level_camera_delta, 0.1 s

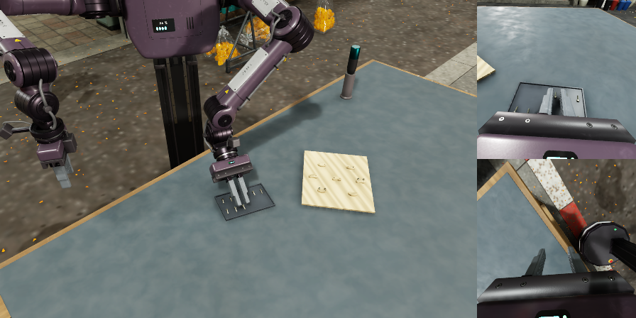R -426 617 686, 0 100 0, -23 0 97, 44. L 5 749 728, 32 58 -75, -92 0 -40, 13. Base. Camera 772, 0 64 77, 100 1 0

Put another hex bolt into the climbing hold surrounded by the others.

R500500500 L501506501500497499500 B500500500
